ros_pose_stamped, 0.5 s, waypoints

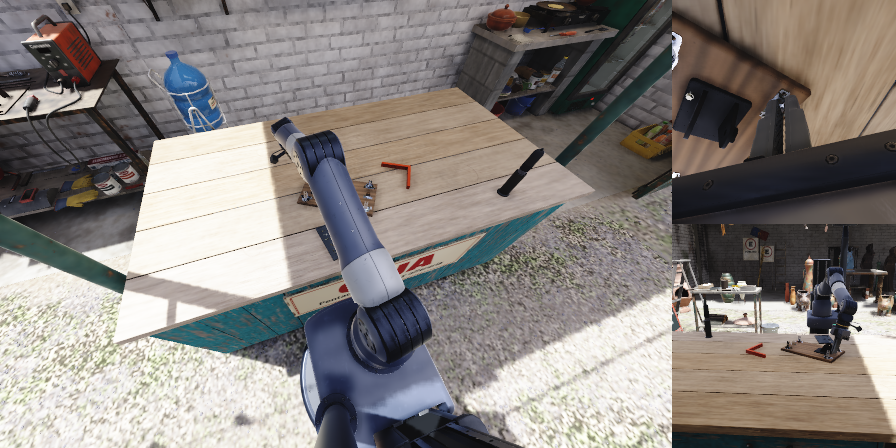R 730 28 815, 10 -26 -96, 93 36 0, 6. Base. Camera 10 132 1469, 54 -18 -82, -31 -95 0
pose: {position: {x: 0.7302, y: 0.0281, z: 0.8152}, orientation: {x: 0.561, y: 0.816, z: -0.079, w: 0.114}}
gripper: {position: 0.0060}
base: {forward: 0.0000, left: 0.0000, turn_left: 0.000}

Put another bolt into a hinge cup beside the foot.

pose: {position: {x: 0.7302, y: 0.0281, z: 0.8052}, orientation: {x: 0.560, y: 0.816, z: -0.079, w: 0.114}}
gripper: {position: 0.0001}
base: {forward: -0.0002, left: 0.0003, turn_left: 0.000}
